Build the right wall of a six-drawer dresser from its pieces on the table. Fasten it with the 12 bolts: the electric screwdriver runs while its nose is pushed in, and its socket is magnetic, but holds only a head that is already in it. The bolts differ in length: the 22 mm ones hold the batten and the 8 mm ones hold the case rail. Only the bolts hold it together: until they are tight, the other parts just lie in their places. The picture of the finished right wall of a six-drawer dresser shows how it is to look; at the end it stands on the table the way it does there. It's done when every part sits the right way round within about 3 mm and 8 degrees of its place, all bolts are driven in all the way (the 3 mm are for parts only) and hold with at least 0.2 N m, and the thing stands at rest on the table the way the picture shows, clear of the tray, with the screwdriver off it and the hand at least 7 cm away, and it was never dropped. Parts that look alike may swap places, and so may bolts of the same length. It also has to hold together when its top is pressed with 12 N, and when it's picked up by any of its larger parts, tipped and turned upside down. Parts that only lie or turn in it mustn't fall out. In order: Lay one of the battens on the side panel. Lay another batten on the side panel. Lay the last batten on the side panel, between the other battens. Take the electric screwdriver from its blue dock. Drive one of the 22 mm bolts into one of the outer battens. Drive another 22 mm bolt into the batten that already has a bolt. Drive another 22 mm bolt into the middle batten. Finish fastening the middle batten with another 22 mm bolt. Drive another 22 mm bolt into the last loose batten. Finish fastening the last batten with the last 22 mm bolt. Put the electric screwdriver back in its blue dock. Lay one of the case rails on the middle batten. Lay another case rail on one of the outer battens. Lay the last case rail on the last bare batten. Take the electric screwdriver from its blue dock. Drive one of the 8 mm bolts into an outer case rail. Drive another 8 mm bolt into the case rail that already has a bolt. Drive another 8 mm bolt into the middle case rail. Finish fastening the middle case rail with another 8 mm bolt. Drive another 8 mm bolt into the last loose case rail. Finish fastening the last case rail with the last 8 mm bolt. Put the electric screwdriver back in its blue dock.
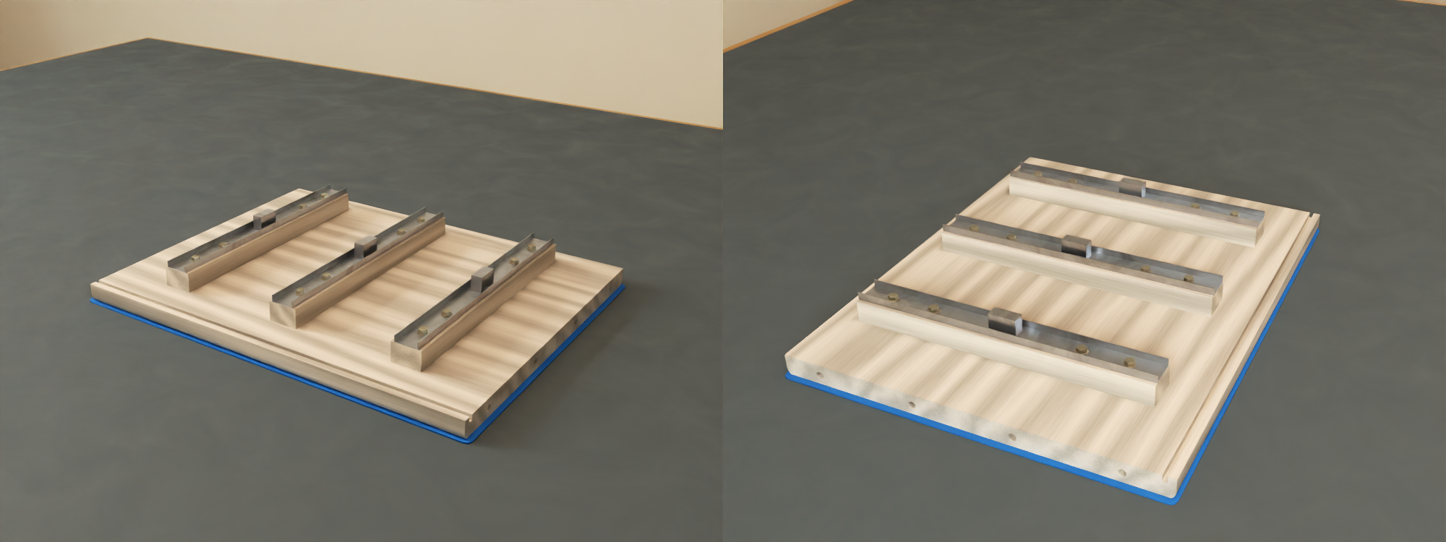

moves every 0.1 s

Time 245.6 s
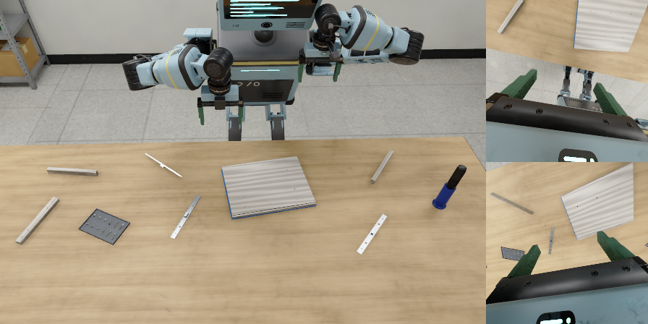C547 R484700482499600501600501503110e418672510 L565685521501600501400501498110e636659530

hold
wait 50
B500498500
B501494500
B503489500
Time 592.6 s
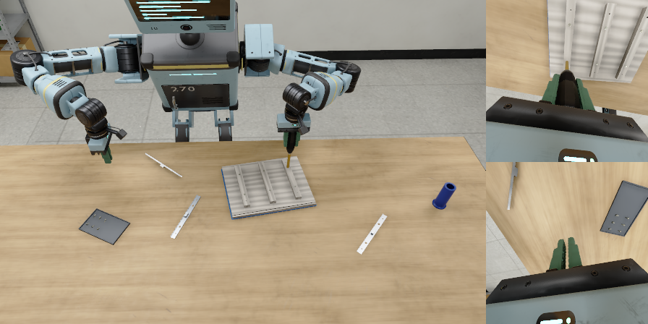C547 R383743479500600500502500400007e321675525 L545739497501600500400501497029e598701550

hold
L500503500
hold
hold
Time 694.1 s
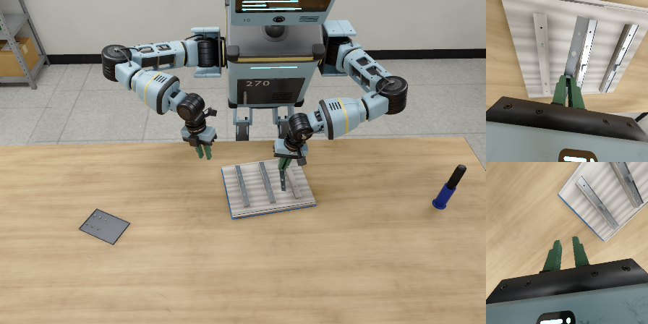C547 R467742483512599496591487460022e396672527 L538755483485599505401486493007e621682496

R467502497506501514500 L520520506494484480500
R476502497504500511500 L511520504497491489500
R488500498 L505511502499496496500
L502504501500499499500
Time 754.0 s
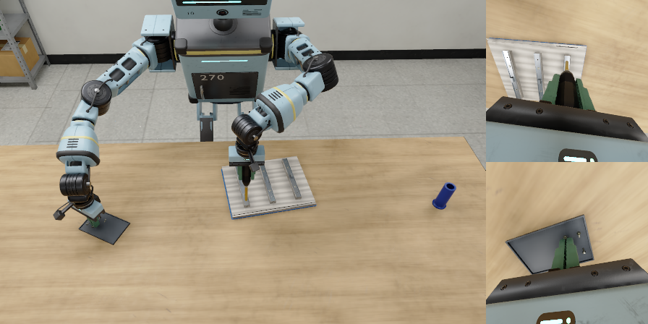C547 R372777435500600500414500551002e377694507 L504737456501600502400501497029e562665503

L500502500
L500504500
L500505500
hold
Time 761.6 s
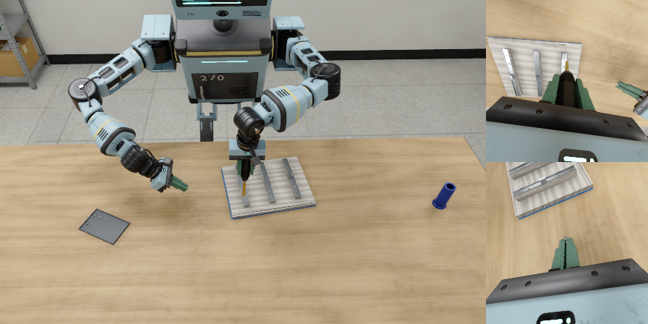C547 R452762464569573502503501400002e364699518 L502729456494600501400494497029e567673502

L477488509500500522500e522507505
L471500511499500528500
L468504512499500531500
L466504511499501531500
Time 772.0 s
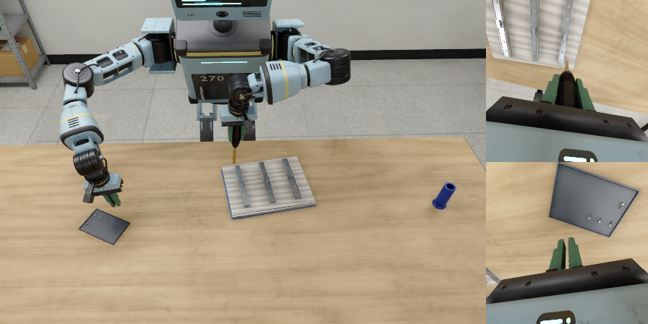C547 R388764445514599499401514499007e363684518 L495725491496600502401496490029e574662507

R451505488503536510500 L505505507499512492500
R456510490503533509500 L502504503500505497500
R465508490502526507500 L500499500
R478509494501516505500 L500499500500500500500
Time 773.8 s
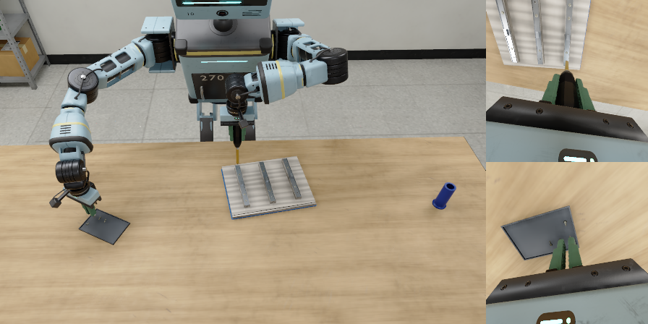C547 R369769441500600499411500546007e367686514 L496727492501600502400501498029e571661506

hold
hold
hold
hold
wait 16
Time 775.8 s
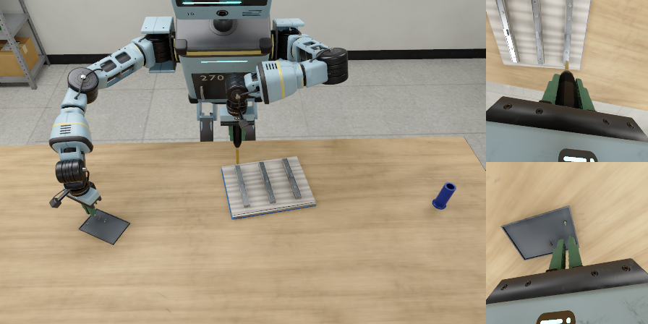C547 R369769441500600499411500546007e367686514 L496727492501600502400501498029e571661506

hold
hold
hold
hold
R499501499 L500500501
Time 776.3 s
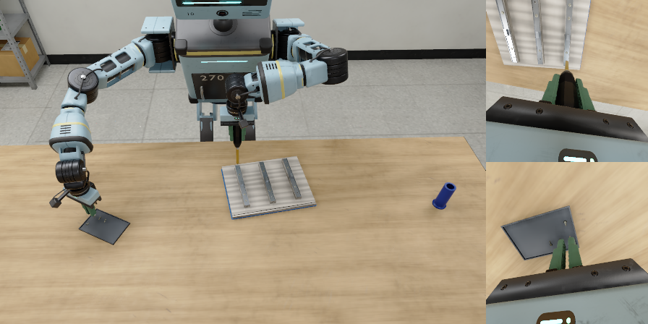C547 R369769441500600499411500546007e367686514 L496727492501600502400501498029e571661506

R496508495500502500500 L500505503
R494515492500503500500 L501511504
R495516491500502500500 L501514504
R498513492500502500500 L500513504
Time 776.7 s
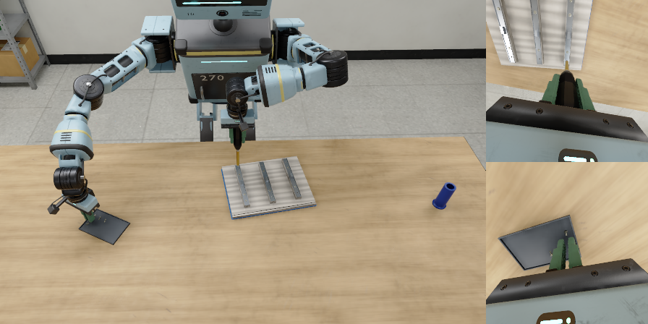C547 R367775438500600500413500549007e371691511 L496732494501600502400501498029e571663506

R499512496 L499510503
R499510499 L499508501
R499506500 L500506500
L500504499
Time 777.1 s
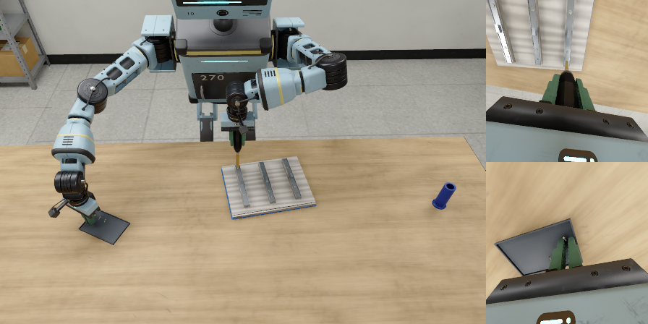C547 R367777437500600500413500549007e373694510 L496735494501600501400501498029e571666505

L500502500
L500502500
hold
L499501500
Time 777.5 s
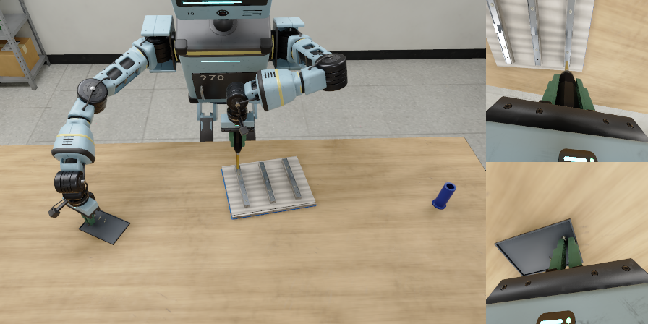C547 R367777437500600500413500549007e373694510 L496736494501600501400501498029e571666505

R500503499500500500493
hold
hold
R499503500
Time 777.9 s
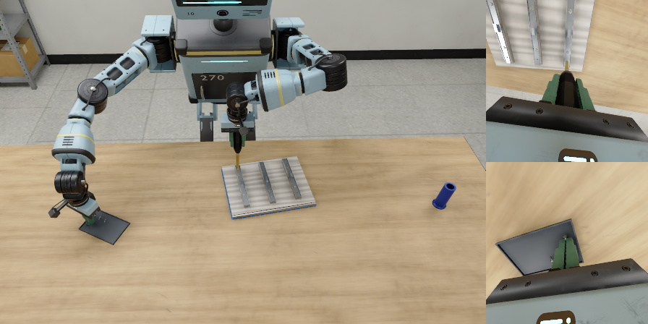C547 R367777437500600500413500549001e373694509 L496736495501600502400501498029e571666505

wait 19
L500499499
hold
L500499499
hold
hold
hold
hold
hold
hold
hold
hold
L500501500
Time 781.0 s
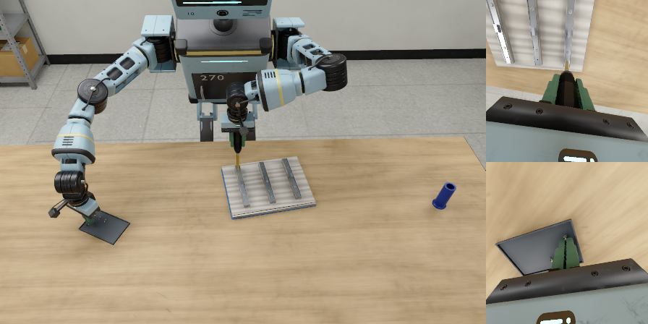C547 R367777437500600500413500549002e373694509 L496736494501600501400501498029e571666505

L500503500
L499504499
L499503499
L500504500
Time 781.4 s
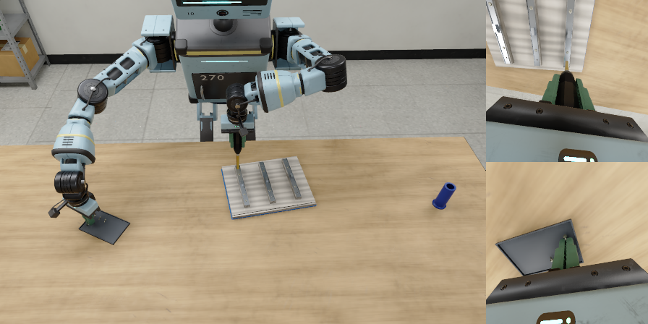C547 R367777437500600499413500549002e373694509 L496737494501600502400501498029e571667505

L500503500
hold
L500503499
hold
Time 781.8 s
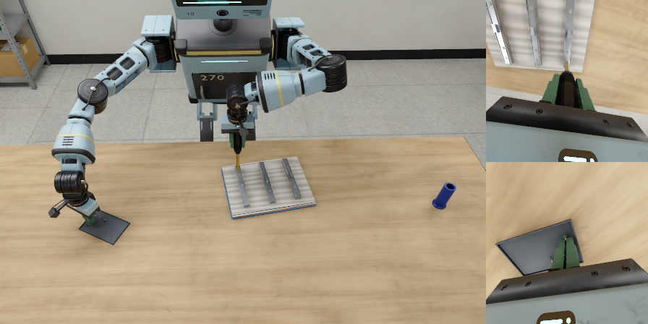C547 R367777437500600499413500549002e373694509 L496738494501600502400501498029e571667505

hold
hold
hold
hold
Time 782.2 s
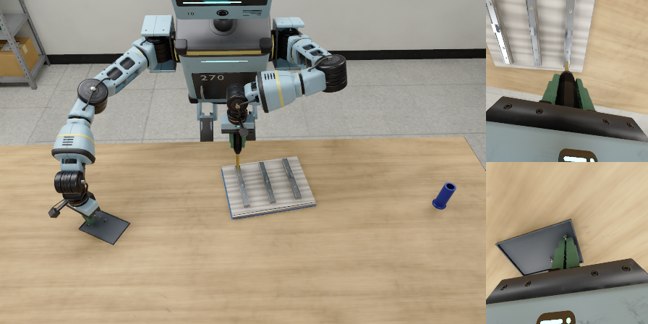C547 R367777437500600499413500549002e373694509 L496738494501600502400501498029e571667505

hold
Le506537495
Re500499500
L501504499
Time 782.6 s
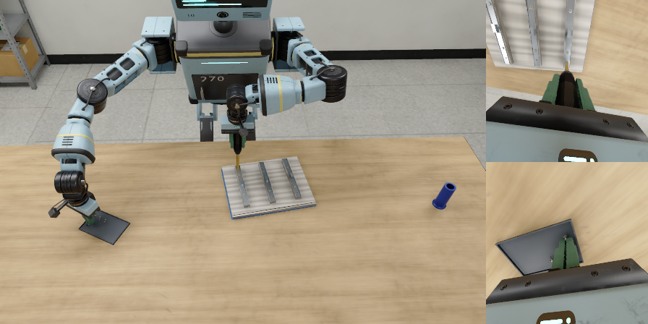C547 R367777437500600499413500549002e373694509 L496737494501600502400501498029e572676503

hold
hold
R501495501500499500500
R502484502500497499500
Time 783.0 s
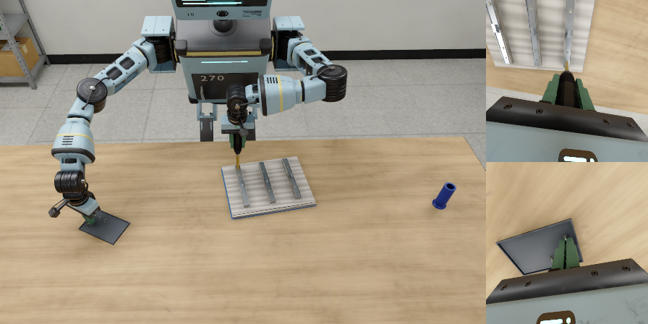C547 R367776437500600499413501548002e373693510 L496738494501600502400501498029e573676503

R513474504499489496500 L500503500
R529471509498479492500
R540473513497471490500
R544477515497467488500
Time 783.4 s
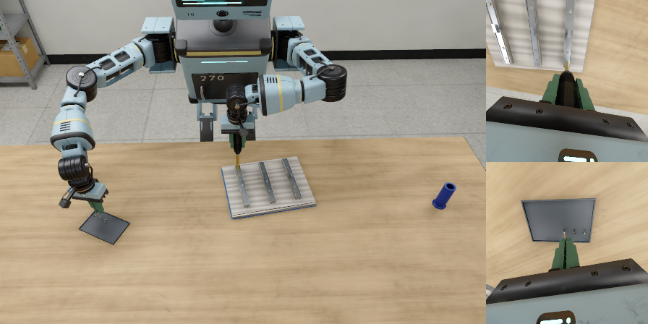C547 R380764441512599498402512517002e366685515 L496738494501600502400501498029e572675503

R547481515496465487500
R548484515494465487500
R550486516491464487500e491498509 L500504500
R551489518489464487500
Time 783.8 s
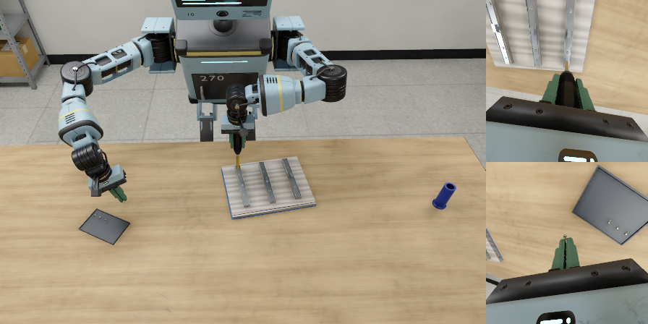C547 R402758448531595499411528463002e361684520 L496738494501600502400501498029e572676503

R551491518488465486500 L500503500
R552494518486465486500
R551499516484466486500
R549504514483467486500e502513499
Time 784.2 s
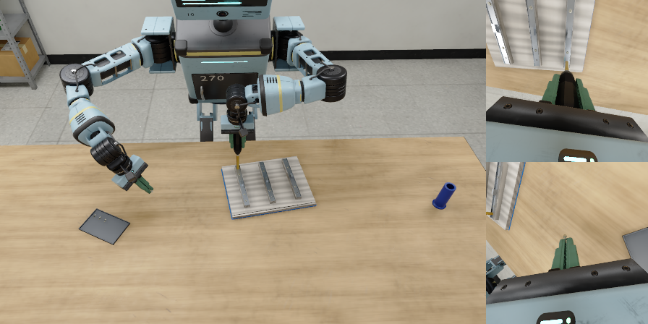C547 R424755456550587500449529419002e359687522 L496738494501600502400501498029e572676503

R547508513481468486500
R547511514479470486500 L500504499
R543513514481473488500
R539511512483478490500
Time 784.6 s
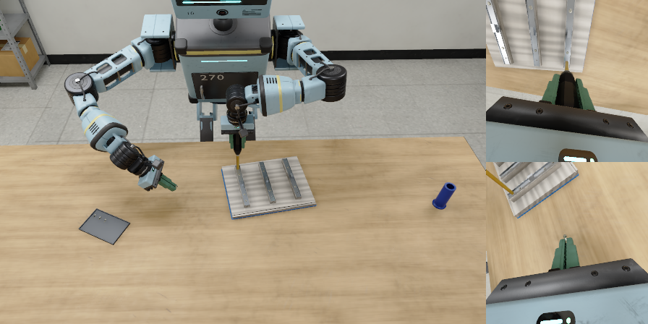C547 R444759462565576501493508401002e361695520 L496738494501600502400501498029e572675503

R531509508489485493500
R522507504495493496500 L500503500
R512504501498498498500
hold
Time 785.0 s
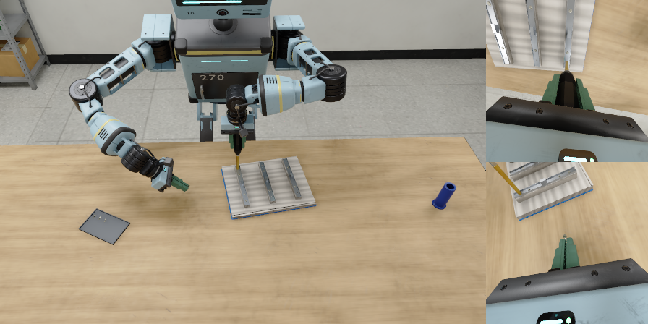C547 R452762464569572502503501400002e364700518 L496738494501600502400501498029e572675503

hold
hold
hold
hold
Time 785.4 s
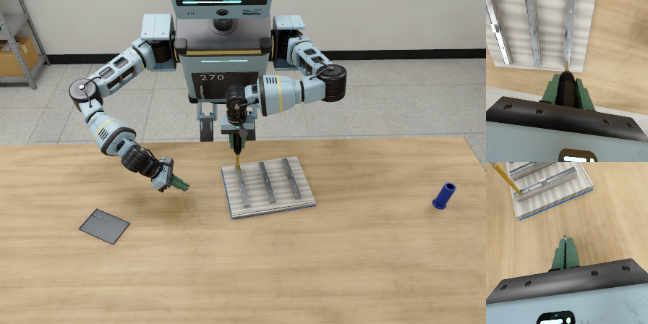C547 R452762464569572502503501400002e364700518 L496738494501600502400501498029e572675503

hold
L500503500
hold
hold
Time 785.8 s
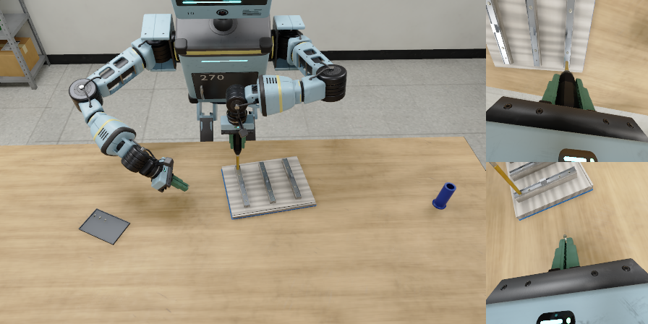C547 R452762464569572502503501400002e364700518 L496738494501600502400501498029e572675503

hold
L500503500
hold
hold
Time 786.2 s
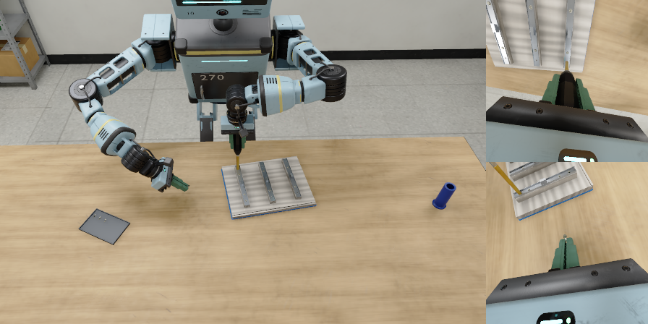C547 R452762464569572502503501400002e364700519 L496738494501600502400501497029e572675503

hold
hold
hold
hold
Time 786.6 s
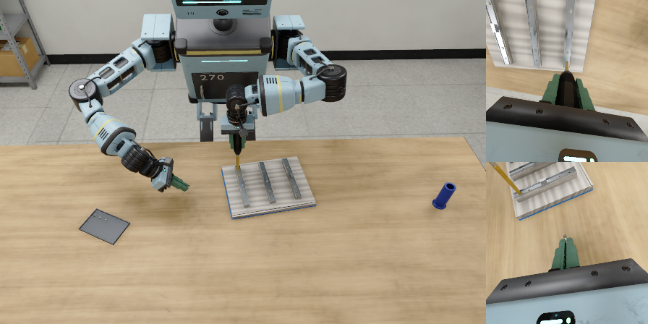C547 R452762464569572502503501400002e364700519 L496738494501600502400501497029e572675503

hold
hold
hold
hold
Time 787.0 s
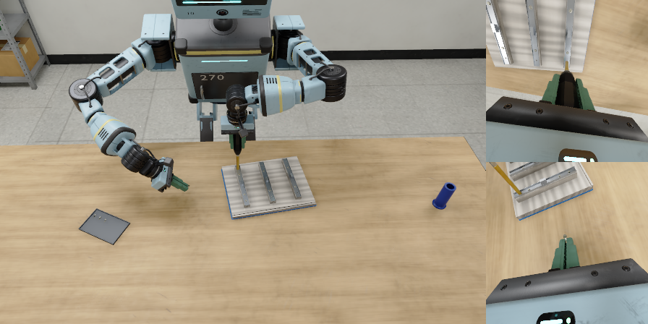C547 R452762464569572502503501400002e364700519 L496738494501600502400501497029e572675503

L500502500
L500492500
L500480498500500501500
L495470491500500506500
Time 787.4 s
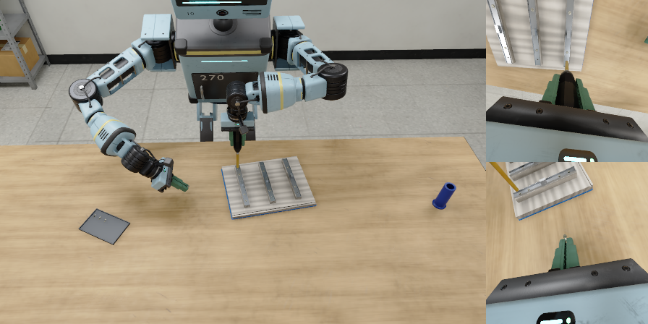C547 R452762464569572502503501400002e364700518 L496733494499600502400499498029e573674504

L490469483500500513500
L484480472499500522500
L479493462499500528500
L477505459499500530500
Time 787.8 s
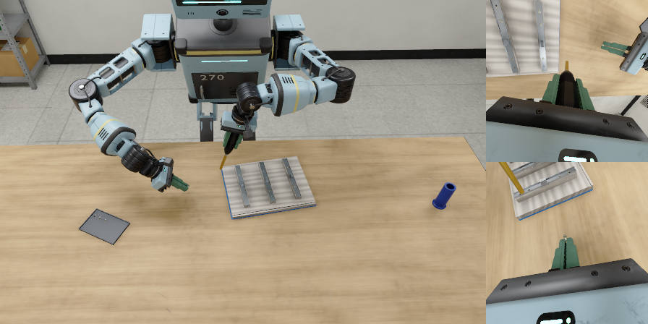C547 R452762464569572502503501400002e364700519 L488726481466594501406466498029e579679506

L476510460499500531500
L477511463499500529500
L481510468499500525500
L484511478499499516500
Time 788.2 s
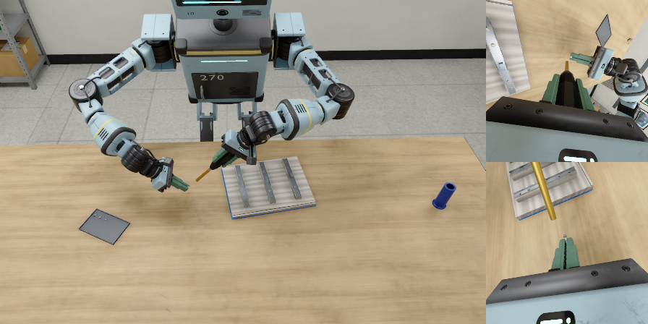C547 R452762464569572502503501400002e364700519 L480731466433574501426433498029e582696507

L486512490499499508500
L490507498
hold
hold
L501500500
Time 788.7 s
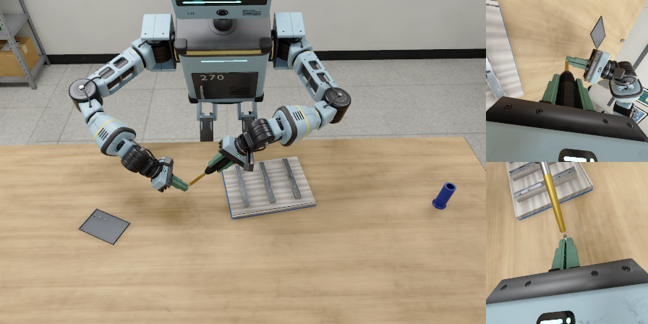C547 R452762464569572502503501400002e364700519 L476733465430571500429430498029e580701507

hold
hold
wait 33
R500498500
R501496501500499500500
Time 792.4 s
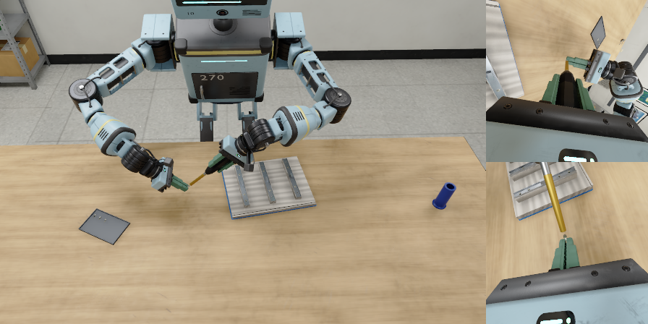C547 R452762464569572502503501400002e364700519 L477734464430571500429430498029e580701507

R502495501
R503497500
R503497500
R502497500e500494498
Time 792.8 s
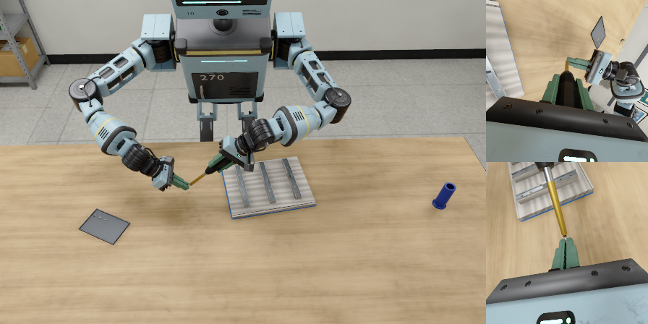C547 R453760464569572503504501400002e364699518 L477734464430571500429430498029e580701507

R502497501 Le501497499
R502497502
R503497501499500500500
R502498499
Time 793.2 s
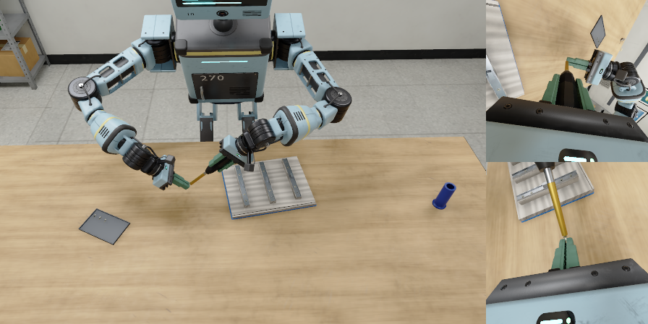C547 R454760464568573502503500400002e364698518 L477733465430571500429430498029e580700507

R503498498500500500500
R503498500500500501500
R502498501500500503500 L499501500502498500500
R501498500500500507500 L499502500505494500500
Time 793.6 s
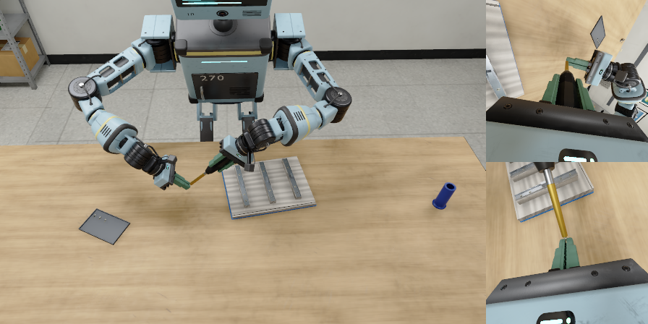C547 R454760464566575502503500400002e365697517 L477733464430571500429430497029e580700507

R500498499500500510500 L500502500511489500500
R501496500499500511500 L501501500517482501500
R500496500499500508500 L500501501522478501500
R500497501500500504500 L500501501524476501500
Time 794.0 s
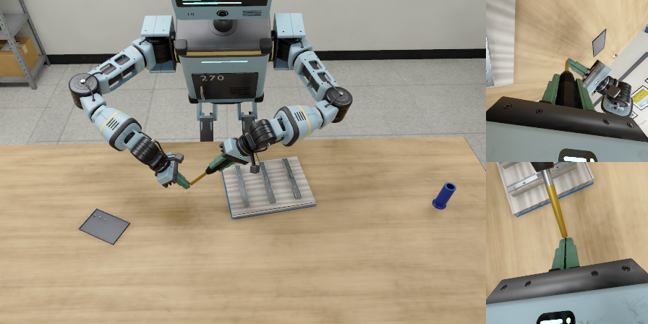C547 R454759464554584502503500400001e368691513 L477733464429570500434434464029e581700507

L500502501525475500500e501493499
L500502500525475500500
L501502500524476500500
L501501500524475500500
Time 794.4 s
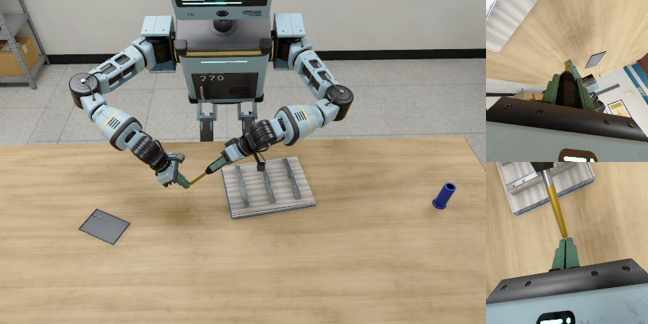C547 R454759464553585502503501400001e368691513 L477734464428569500456455422029e582698507

R501498500 L501501501524476500500
L500501500521479500500
L500502500515485500500e500493499
L500501500508492499500
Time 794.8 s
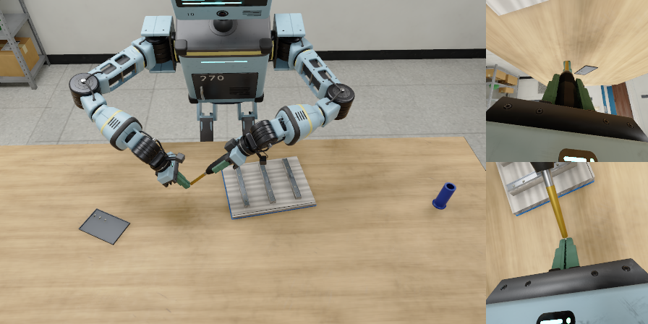C547 R454759464553585502503500400001e368691513 L478734464427569500483481403029e582696507

hold
hold
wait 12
R500499500
R499500500
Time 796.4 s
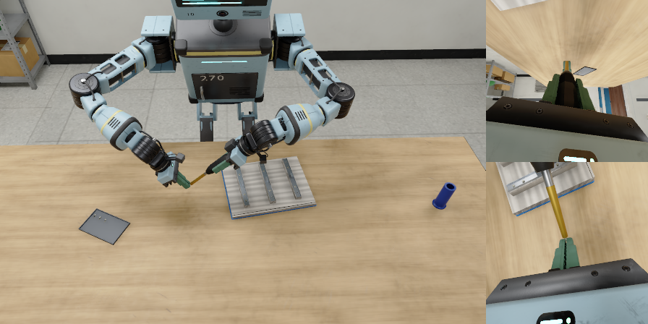C547 R454759464553585502503500400002e368691513 L478734464427569500485483403029e582696507

R498501500
R497502499 L499501500496503499500
R496503499 L500500500486513499500
R496504499500500498500 L500499500478522498500
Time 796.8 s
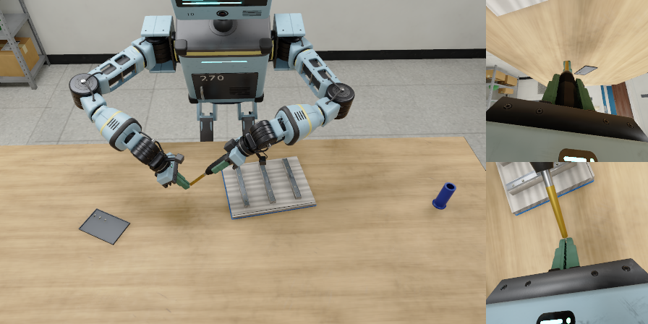C547 R453760464554584502503500400001e368692513 L477735464427569499477474406029e582697507

R495505499500500494500 L500498499475525498500
R494505499500500490500 L501497499475525498500
R494505500500500488500 L502497500475526498500
R497503500500500489500 L501497500475526499500
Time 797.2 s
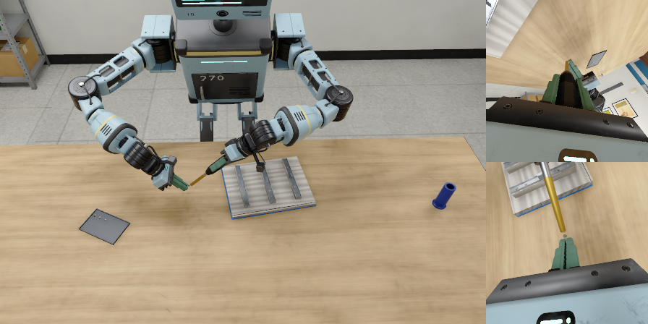C547 R452761464565576502503500400002e364697517 L477734464429570500446445436029e581699507

R499502500500500494500 L499498500476525500500e498502499
R500501500500500498500 L499498499476524500500
L499498499475524499500
L499498500478521499500
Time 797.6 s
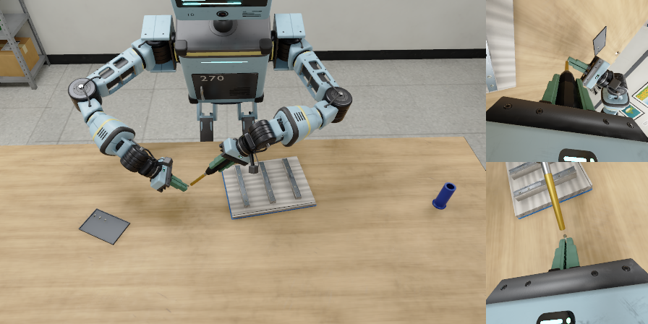C547 R452762463569573502503500400002e363699518 L477734464430571500430431482029e580700507

L499499501488513500500
hold
hold
hold
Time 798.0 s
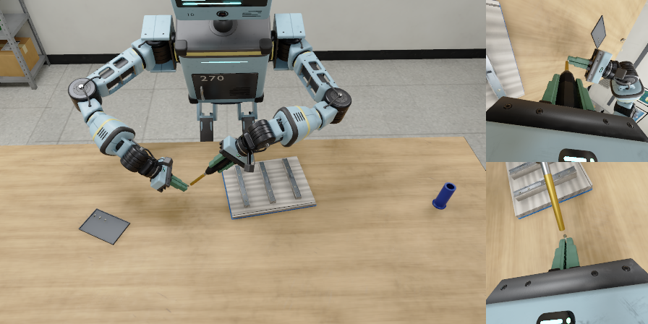C547 R452762464569573502503500400002e363699518 L477734465430571500429430498029e580701507

L500499500499500500500
hold
hold
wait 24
R502499500
